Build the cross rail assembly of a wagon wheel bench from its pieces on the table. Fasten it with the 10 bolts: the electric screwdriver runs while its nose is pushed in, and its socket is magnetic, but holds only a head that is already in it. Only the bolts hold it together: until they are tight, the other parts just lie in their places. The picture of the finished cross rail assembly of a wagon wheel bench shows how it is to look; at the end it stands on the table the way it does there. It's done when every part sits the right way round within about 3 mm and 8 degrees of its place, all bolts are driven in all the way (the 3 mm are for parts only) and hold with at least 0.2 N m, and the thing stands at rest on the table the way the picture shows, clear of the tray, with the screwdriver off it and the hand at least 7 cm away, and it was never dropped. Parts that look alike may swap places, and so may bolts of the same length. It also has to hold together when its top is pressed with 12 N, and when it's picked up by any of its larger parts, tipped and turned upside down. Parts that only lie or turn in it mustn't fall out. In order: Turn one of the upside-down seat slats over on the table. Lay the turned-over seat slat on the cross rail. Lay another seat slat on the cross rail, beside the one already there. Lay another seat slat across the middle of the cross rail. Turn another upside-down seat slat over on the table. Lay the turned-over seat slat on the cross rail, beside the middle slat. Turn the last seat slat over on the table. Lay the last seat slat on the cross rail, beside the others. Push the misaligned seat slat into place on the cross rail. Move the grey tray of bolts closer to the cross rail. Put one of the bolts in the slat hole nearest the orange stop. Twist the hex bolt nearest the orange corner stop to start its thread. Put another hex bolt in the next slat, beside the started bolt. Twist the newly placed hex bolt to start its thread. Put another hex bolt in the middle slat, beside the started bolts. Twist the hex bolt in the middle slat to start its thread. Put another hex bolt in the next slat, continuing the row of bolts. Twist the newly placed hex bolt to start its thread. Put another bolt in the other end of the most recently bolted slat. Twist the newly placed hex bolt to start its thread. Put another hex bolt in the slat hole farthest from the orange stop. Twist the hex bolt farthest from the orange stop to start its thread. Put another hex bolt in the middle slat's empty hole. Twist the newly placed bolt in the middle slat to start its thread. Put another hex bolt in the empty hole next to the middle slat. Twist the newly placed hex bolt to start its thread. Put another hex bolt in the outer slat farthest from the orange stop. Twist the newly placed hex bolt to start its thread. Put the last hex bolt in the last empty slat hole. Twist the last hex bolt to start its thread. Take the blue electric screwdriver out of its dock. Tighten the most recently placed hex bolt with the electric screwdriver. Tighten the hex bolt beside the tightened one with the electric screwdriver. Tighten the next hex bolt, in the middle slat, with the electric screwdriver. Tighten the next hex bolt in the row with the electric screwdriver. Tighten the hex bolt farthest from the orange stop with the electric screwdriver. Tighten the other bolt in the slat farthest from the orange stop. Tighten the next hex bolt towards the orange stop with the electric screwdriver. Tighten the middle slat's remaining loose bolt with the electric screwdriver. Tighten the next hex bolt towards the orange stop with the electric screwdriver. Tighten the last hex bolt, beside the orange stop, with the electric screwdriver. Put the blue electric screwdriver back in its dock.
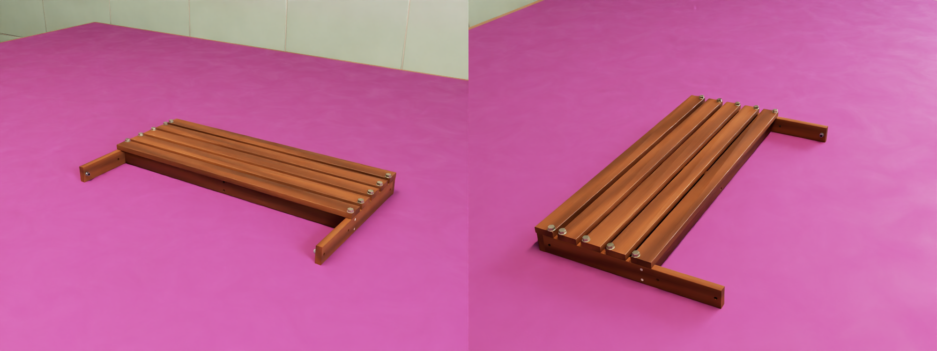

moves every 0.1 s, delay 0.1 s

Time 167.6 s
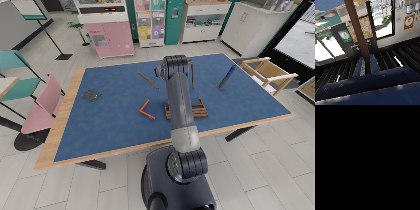C553 R558599422596483520479500598018e516560343

R475517494495500519500
R476517494496500519500
R477517494496501519500
R476518494496500519500
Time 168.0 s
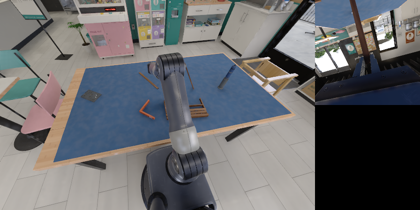C553 R547606420597510520480500598018e511556339

R477519494496500519500
R479520494496500518500
R480521495496500518500
R480522495495500519500
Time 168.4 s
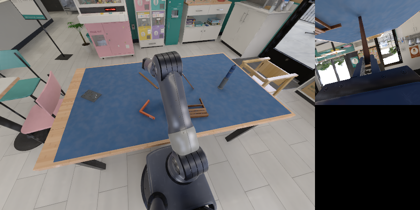C553 R537615418591536519480500598018e509554336

R481523495496500519500
R482522495497500518500
R482522495496500518500
R483522495496500518500
